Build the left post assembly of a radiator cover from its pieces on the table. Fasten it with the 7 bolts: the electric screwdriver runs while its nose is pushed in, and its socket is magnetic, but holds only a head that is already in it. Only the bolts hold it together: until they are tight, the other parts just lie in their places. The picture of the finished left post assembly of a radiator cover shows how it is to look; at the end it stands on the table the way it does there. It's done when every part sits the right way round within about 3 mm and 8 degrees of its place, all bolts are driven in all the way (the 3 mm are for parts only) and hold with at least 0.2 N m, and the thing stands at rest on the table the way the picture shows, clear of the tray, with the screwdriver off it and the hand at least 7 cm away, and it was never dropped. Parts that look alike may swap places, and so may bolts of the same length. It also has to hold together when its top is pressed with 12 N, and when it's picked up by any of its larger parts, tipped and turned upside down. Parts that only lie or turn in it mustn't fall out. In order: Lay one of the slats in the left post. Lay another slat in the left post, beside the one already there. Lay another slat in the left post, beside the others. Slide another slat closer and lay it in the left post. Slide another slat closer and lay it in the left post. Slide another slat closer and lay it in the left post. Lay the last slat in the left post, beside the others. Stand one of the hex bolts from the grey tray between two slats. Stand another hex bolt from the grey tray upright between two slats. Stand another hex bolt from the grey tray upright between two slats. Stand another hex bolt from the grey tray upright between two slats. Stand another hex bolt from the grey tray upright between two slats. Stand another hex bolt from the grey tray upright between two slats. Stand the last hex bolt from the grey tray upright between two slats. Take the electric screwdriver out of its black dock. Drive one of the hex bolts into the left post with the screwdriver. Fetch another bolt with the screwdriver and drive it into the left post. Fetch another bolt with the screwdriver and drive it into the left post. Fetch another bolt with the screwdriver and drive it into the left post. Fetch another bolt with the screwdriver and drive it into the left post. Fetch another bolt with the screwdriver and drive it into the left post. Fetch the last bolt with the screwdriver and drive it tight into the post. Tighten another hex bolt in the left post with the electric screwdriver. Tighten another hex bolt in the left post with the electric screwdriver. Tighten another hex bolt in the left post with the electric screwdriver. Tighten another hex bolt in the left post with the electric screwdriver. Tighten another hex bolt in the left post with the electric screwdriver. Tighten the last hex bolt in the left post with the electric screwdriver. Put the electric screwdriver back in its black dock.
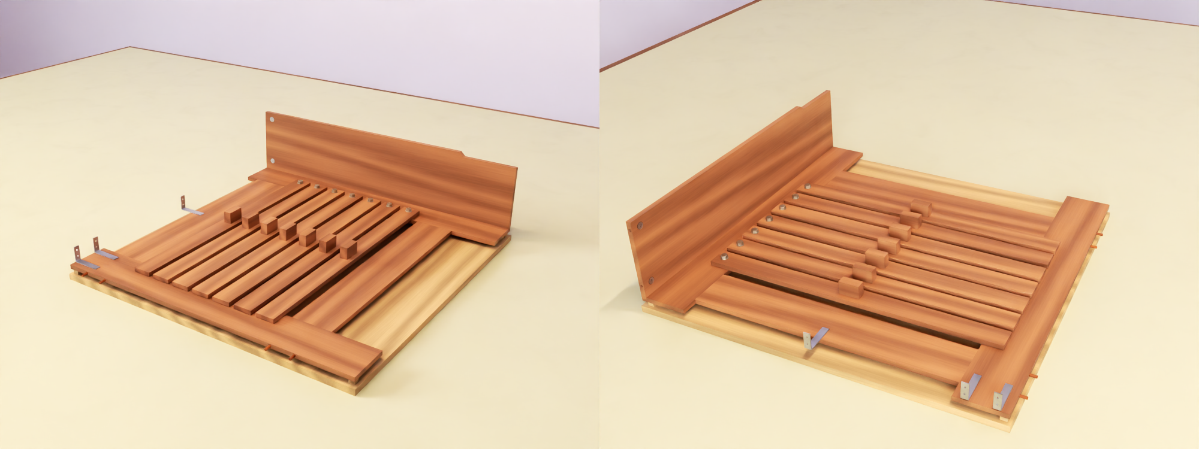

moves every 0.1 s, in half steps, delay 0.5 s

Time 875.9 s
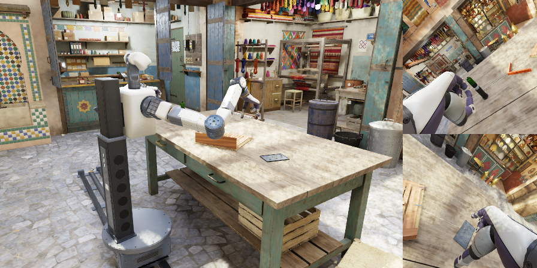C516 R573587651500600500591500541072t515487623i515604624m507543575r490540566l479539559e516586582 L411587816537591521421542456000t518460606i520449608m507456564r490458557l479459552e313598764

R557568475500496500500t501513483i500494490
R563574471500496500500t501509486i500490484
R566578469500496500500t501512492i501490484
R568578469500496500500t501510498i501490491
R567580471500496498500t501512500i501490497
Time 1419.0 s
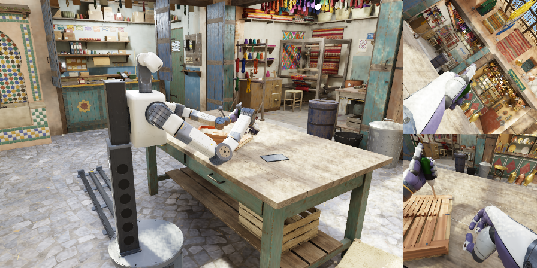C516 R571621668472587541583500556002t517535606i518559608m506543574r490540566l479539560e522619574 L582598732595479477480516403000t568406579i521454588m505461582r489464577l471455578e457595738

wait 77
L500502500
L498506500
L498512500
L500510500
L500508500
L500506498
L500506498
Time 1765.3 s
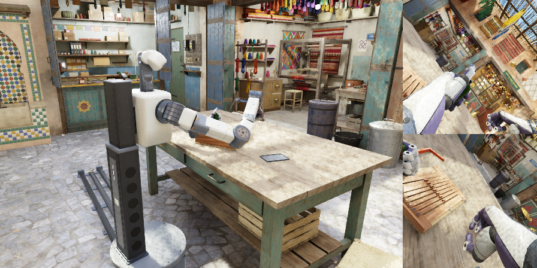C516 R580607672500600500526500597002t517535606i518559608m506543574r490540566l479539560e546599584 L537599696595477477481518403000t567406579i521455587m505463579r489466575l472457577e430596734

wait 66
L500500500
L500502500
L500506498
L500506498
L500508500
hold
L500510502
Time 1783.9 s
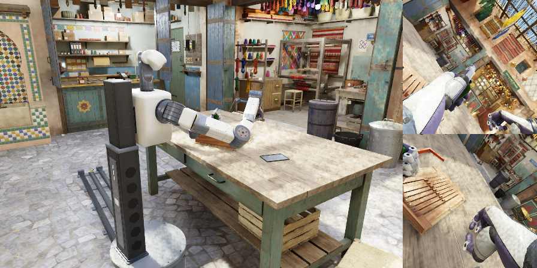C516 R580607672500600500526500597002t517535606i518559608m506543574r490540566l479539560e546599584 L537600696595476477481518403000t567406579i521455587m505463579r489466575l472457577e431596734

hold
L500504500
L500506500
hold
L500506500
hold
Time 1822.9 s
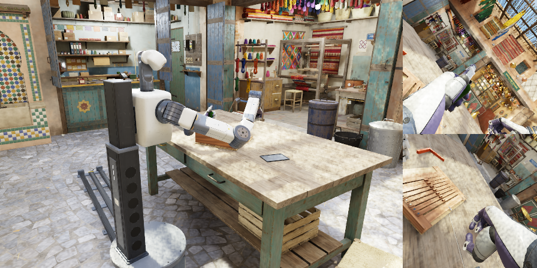C516 R580607672500600500526500597002t517535606i518559608m506543574r490540566l479539560e546599584 L528596701595477477481518403000t567406579i521456586m505464578r489467574l472458576e421593739

hold
hold
hold
hold
hold
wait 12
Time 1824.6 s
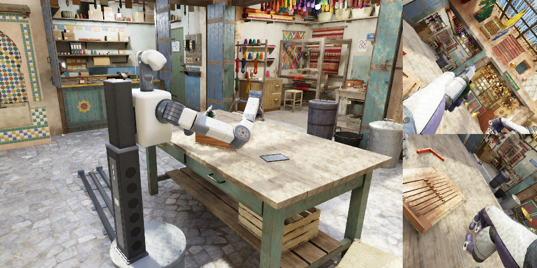C516 R580607672500600500526500597002t517535606i518559608m506543574r490540566l479539560e546599584 L528596701595477477481518403000t567406579i521456586m505464578r489467574l472458576e421593739

hold
hold
hold
hold
hold
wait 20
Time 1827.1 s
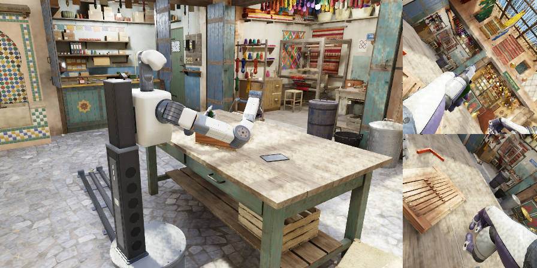C516 R580607672500600500526500597002t517535606i518559608m506543574r490540566l479539560e546599584 L528596701595477477481518403000t567406579i521456586m505464578r489467574l472458576e421593739

hold
hold
hold
hold
hold
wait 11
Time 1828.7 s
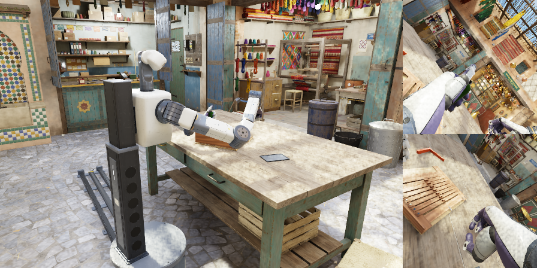C516 R580607672500600500526500597002t517535606i518559608m506543574r490540566l479539560e546599584 L528596701595477477481518403000t567406579i521456586m505464578r489467574l472458576e421593739

hold
hold
hold
hold
hold
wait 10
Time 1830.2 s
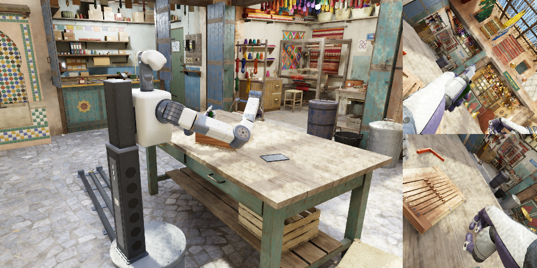C516 R580607672500600500526500597002t517535606i518559608m506543574r490540566l479539560e546599584 L528596701595477477481518403000t567406579i521456586m505464578r489467574l472458576e421593739

hold
hold
hold
hold
hold
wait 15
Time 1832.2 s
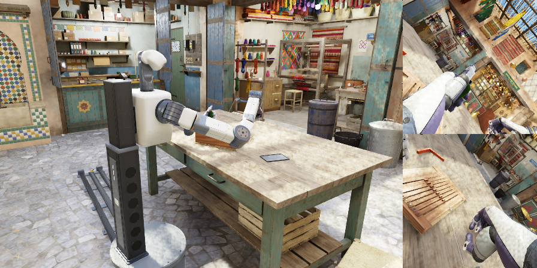C516 R580607672500600500526500597002t517535606i518559608m506543574r490540566l479539560e546599584 L528596701595477477481518403000t567406579i521456586m505464578r489467574l472458576e421593739

hold
hold
hold
hold
hold
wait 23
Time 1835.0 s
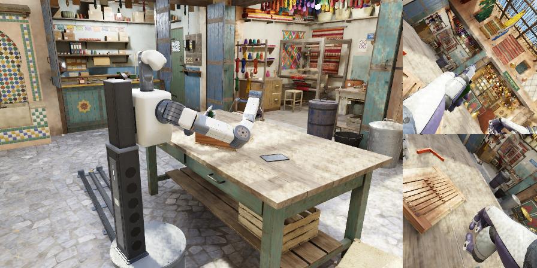C516 R580607672500600500526500597002t517535606i518559608m506543574r490540566l479539560e546599584 L528596701595477477481518403000t567406579i521456586m505464578r489467574l472458576e421593739

hold
hold
hold
hold
hold
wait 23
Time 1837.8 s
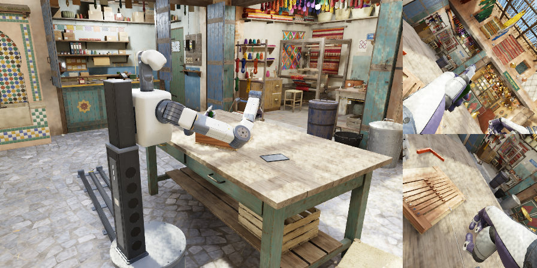C516 R580607672500600500526500597002t517535606i518559608m506543574r490540566l479539560e546599584 L528596701595477477481518403000t567406579i521456586m505464578r489467574l472458576e421593739

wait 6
L500500498
L500504498
L500506500
L500506500
L500504500
hold
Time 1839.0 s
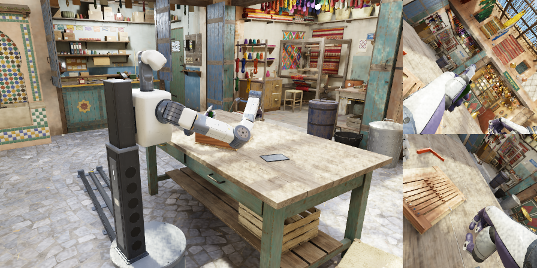C516 R580607672500600500526500597002t517535606i518559608m506543574r490540566l479539560e546599584 L528596701595477477481518403000t567406579i521456586m505464578r489467574l472458576e421593739

L500500500
L500502500
L500504498
L500506498
hold
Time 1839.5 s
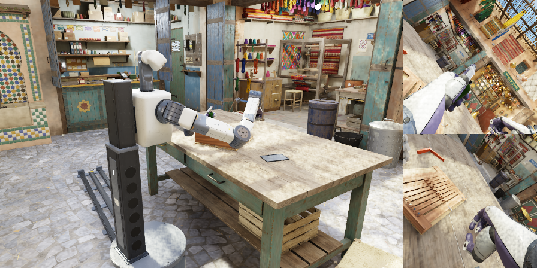C516 R580607672500600500526500597002t517535606i518559608m506543574r490540566l479539560e546599584 L528598701595477477481518403000t567406579i521456586m505464578r489467574l472458576e421594739

L500502500
hold
hold
hold
hold
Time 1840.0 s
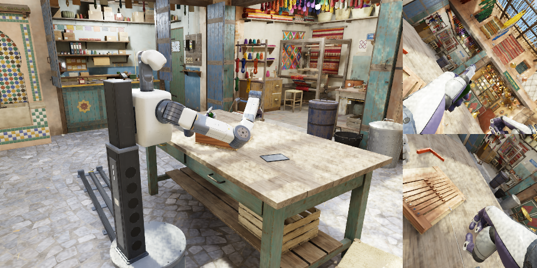C516 R580607672500600500526500597002t517535606i518559608m506543574r490540566l479539560e546599584 L528599701595477477481518403000t567406579i521456586m505464578r489467574l472458576e421595739

hold
L498500500
hold
L496500502
L494500504
hold
L496500502
L498502500
L500502500
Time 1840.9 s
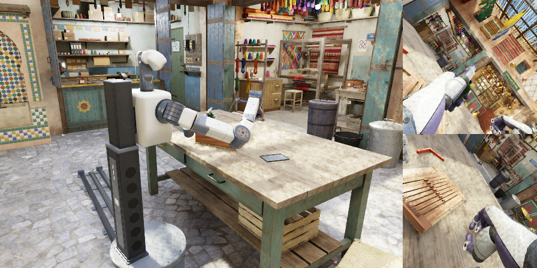C516 R580607672500600500526500597002t517535606i518559608m506543574r490540566l479539560e546599584 L528599701595477477481518403000t567406579i521456586m505464578r489467574l472458576e421595739

hold
hold
hold
hold
hold
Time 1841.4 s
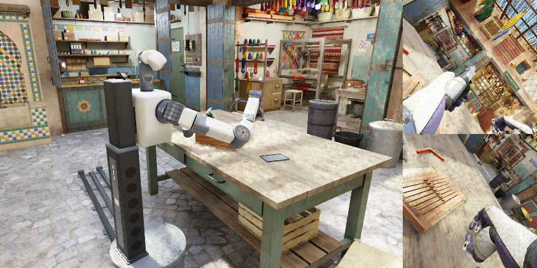C516 R580607672500600500526500597002t517535606i518559608m506543574r490540566l479539560e546599584 L527600702595477477481518403000t567406579i521456586m505464578r489467574l472458576e420595739

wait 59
L500502500
L500504500
L500506498
L500506498
L500508500
hold
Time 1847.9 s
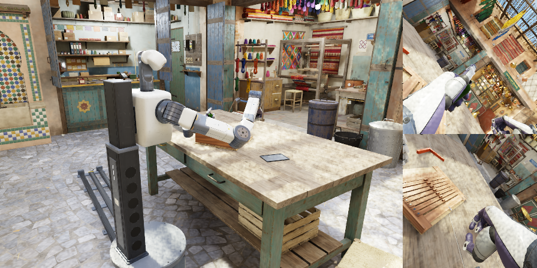C516 R580607672500600500526500597002t517535606i518559608m506543574r490540566l479539560e546599584 L527600702595477477481518403000t567406579i521456586m505464578r489467574l472458576e420595739

hold
hold
L498508502
hold
hold
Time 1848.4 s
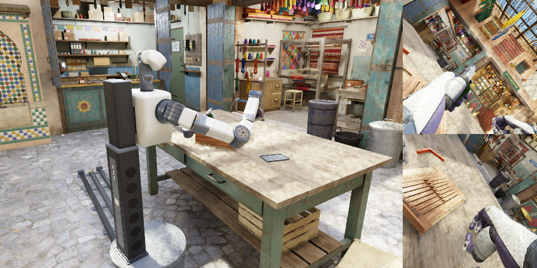C516 R580607672500600500526500597002t517535606i518559608m506543574r490540566l479539560e546599584 L527601702595477477481519404000t567406579i521456586m505464578r489467574l472458576e420596739

L500506500
Le506498498
hold
L500508502
hold
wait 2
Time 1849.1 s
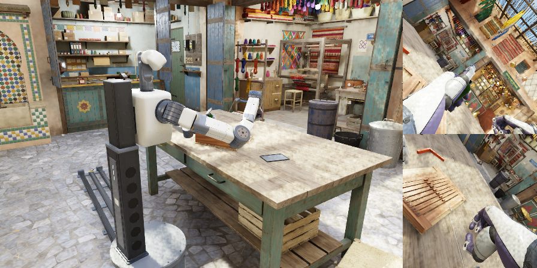C516 R580607672500600500526500597002t517535606i518559608m506543574r490540566l479539560e546599584 L527601702595477477481519404000t567406579i521456586m505464578r489467574l472458576e420596739

hold
hold
hold
L498508502
hold
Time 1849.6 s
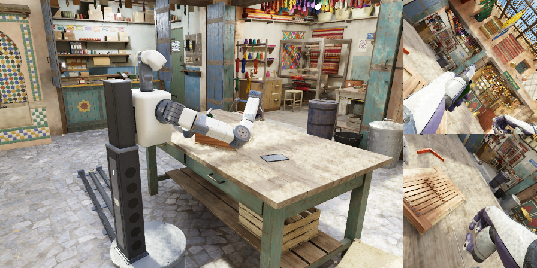C516 R580607671500600500526500597002t517535606i518559608m506543574r490540566l479539560e546599584 L527601702595477477481519404000t567406579i521456586m505464578r489467574l472458576e420595739

hold
hold
hold
hold
L500508502
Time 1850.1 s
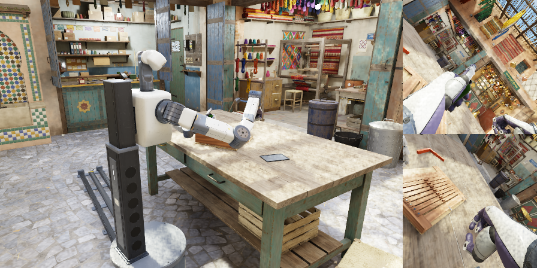C516 R580607672500600500526500597002t517535606i518559608m506543574r490540566l479539560e546599584 L527601702595477477481519404000t567406579i521456586m505464578r489467574l472458576e420595739

hold
hold
hold
hold
L498508500
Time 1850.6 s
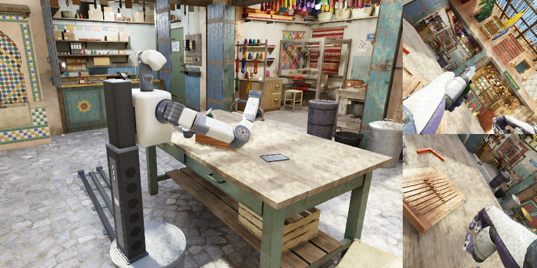C516 R580607672500600500526500597002t517535606i518559608m506543574r490540566l479539560e546599584 L527601702595477477481519404000t567406579i521456586m505464578r489467574l472458576e420595739

hold
hold
L500508502
hold
hold
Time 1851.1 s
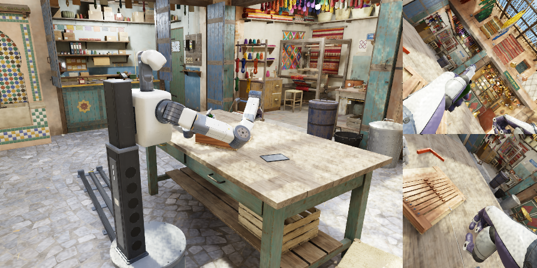C516 R580607672500600500526500597002t517535606i518559608m506543574r490540566l479539560e546599584 L527601702595477477481519404000t567406579i521456586m505464578r489467574l472458576e420595739

hold
hold
hold
hold
hold
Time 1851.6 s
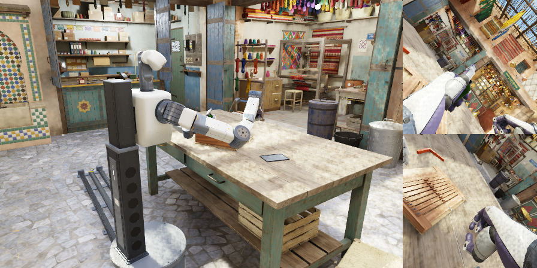C516 R580607672500600500526500597002t517535606i518559608m506543574r490540566l479539560e546599584 L527602702595477477481519404000t567406579i521456586m505464578r489467574l472458576e420596739

L500500502
L500494500
L498490500
L498484500
L500476500
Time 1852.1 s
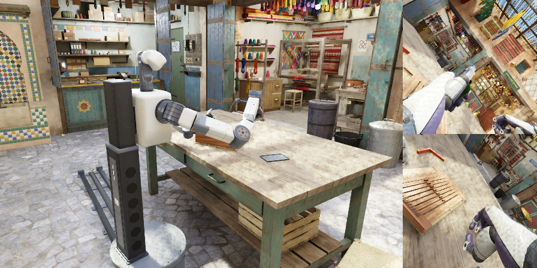C516 R580607672500600500526500597002t517535606i518559608m506543574r490540566l479539560e546599584 L527602702595477477481519404000t567406579i521456586m505464578r489467574l472458576e420596739

L500478500
L500486500
hold
hold
hold
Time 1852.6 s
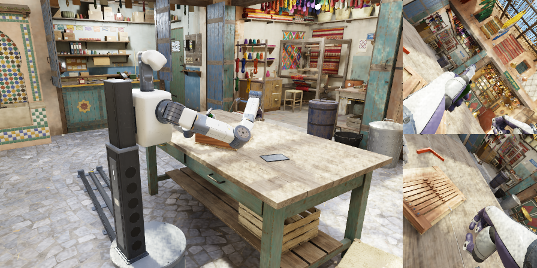C516 R580607672500600500526500597002t517535606i518559608m506543574r490540566l479539560e546599584 L527600702595477477481518403000t567406579i521456586m505464578r489467574l472458576e420595739

hold
hold
hold
hold
hold
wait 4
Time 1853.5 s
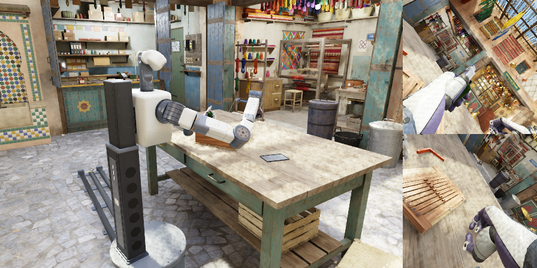C516 R580607672500600500526500597002t517535606i518559608m506543574r490540566l479539560e546599584 L527597702595477477481518403000t567406579i521456586m505464578r489467574l472458576e420594739

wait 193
L500504500
L500508500
L500510500
L500510500e504500498
L498510500
L498508500
L500508500
L500506500
L500504498
L500504500
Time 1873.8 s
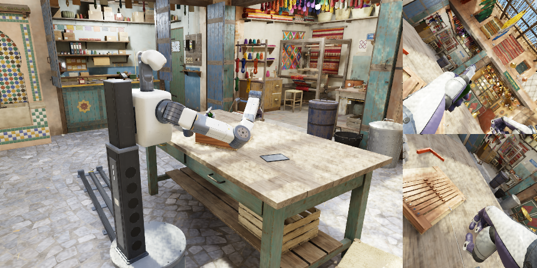C516 R580607672500600500526500597002t517535606i518559608m506543574r490540566l479539560e546599584 L527599702595477477481518403000t567406579i521456586m505464578r489467574l472458576e420595739

L500506500
L500508500
L500510500
L500510500
L500512500
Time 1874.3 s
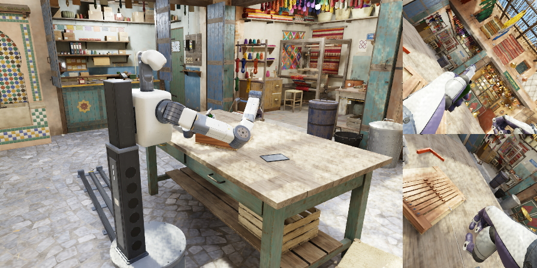C516 R580607672500600500526500597002t517535606i518559608m506543574r490540566l479539560e546599584 L527601702594476477481518403000t567406579i521456586m505464578r489467574l472458576e420596739

hold
hold
L498510502
hold
hold
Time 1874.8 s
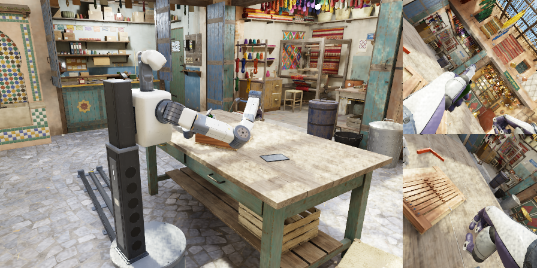C516 R580607672500600500526500597002t517535606i518559608m506543574r490540566l479539560e546599584 L527602702595477477481519404000t567406579i521456586m505464578r489467574l472458576e420596738

hold
hold
hold
hold
hold
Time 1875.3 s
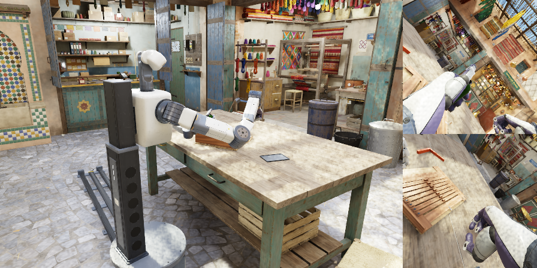C516 R580607671500600500526500597002t517535606i518559608m506543574r490540566l479539560e546599584 L527602702595477477481519404000t567406579i521456586m505464578r489467574l472458576e420596738

hold
hold
hold
hold
L500510500i500502496
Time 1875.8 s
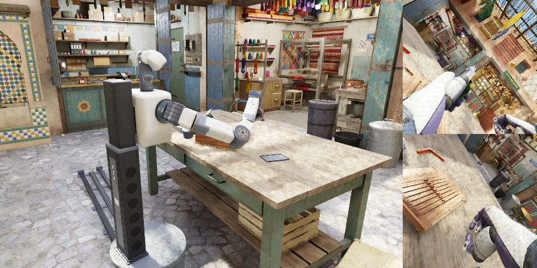C516 R580607671500600500526500597002t517535606i518559608m506543574r490540566l479539560e546599584 L527602702595477477481519404000t567406579i521456586m505464578r489467574l472458576e420596738

hold
hold
hold
hold
hold
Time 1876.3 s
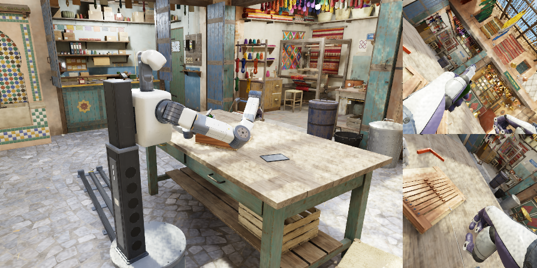C516 R580607671500600500526500597002t517535606i518559608m506543574r490540566l479539560e546599584 L527602702595477478482519403000t567406579i521455587m505464578r489467574l472457576e420596738

hold
hold
hold
hold
hold
L498502502
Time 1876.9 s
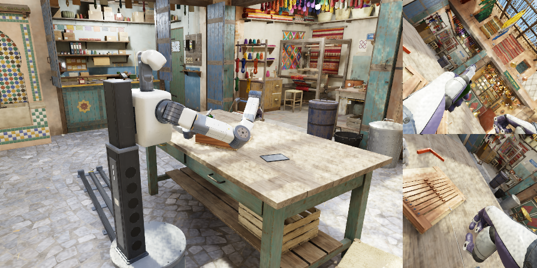C516 R580607671500600500526500597002t517535606i518559608m506543574r490540566l479539560e546599584 L527603702595477477481519404000t567406579i521456586m505464578r489468573l472457576e420596738

L498496502
L500494502500498500500
L500496502500496500500
L500496502500494500500
Lr500499495
L500494500500496500500e506494500
L500492500
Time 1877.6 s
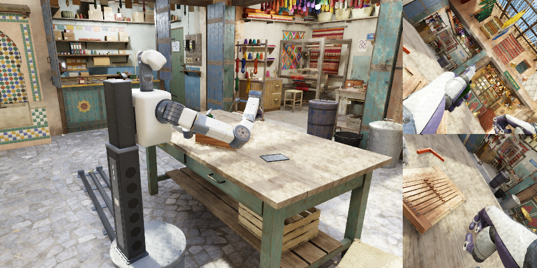C516 R580607672500600500526500597002t517535606i518559608m506543574r490540566l479539560e546599584 L527602702595477477481519404000t567406579i521456586m505464578r489468573l472457576e420596739

L500488498
L500490498
L500494500
hold
L500498500
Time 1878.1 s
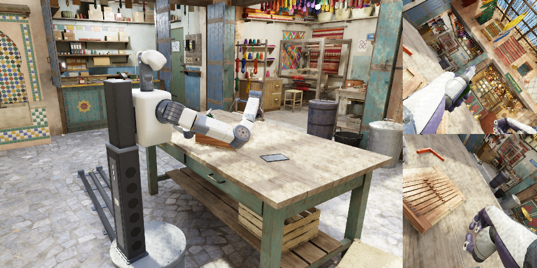C516 R580607672500600500526500597002t517535606i518559608m506543574r490540566l479539560e546599584 L527602702595476480485518403000t567406579i521456586m505464578r489468573l472458576e421597738

hold
hold
hold
hold
hold
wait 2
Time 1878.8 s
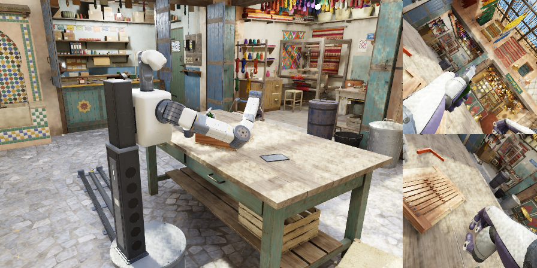C516 R580607672500600500526500597002t517535606i518559608m506543574r490540566l479539560e546599584 L527600702595476481485518403000t567406579i521456586m505464578r489468573l472458576e421596738

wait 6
R496500504500498498500 L500496500
R492500510500492496500 L500494500
R483500517502486490500 L500492500
R475500525503478486500 L500492500
R466500532503474482500 L502492498
R464500536503472482500 L504492496500502502500
R466500536503470482500 L504494494
R466500536503470482500 L506496494
R464500536505470480500 L508496494502502500500
R466500534505470480500 L508498494
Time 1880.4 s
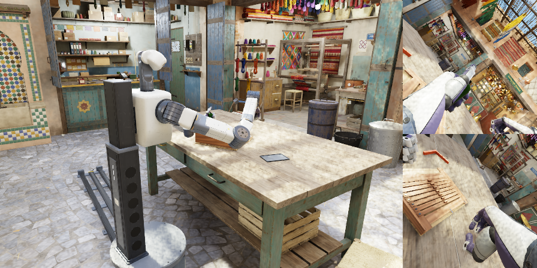C516 R578607674505600501519498598002t517535606i518559608m506543574r490540566l479539560e546600585 L527599702595476481485518403000t567406579i521456586m505464578r489468573l472458576e421595738

R466502534503470482500 L506498494500502502500
R466500534503470482500 L506498494500502502500
R466500534503470482500 L506496496
R466502534503472482500 L506498496
R466502534503472482500 L506498496500502502500
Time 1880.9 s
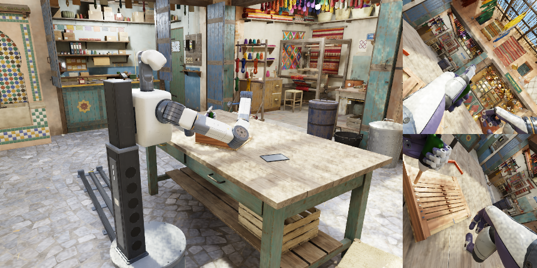C516 R569607685522597508490494599002t517535606i518559608m506543574r490540566l479539560e545601589 L529597701595476480484518403000t567406579i521456586m505464578r489468573l472458576e422595738

R468500533503472484500 L506498496
R473500529503474486500 L504498496
R477500523503480488500 L502498496
R485502515502486492500 L502498496
R489500512502490494500 L504498496e506494500
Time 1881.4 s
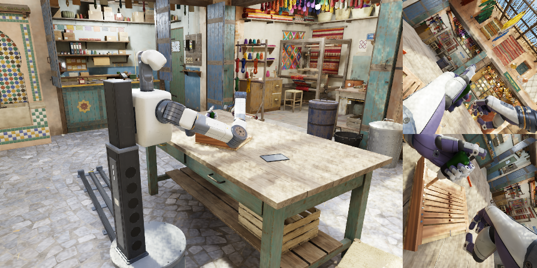C516 R561607694534592518463496593002t517535606i518559608m506543574r490540566l479539560e543602594 L531597700595477479483519403000t567406579i521456586m505464578r489468573l472458576e424595738

hold
R498500502
hold
hold
hold
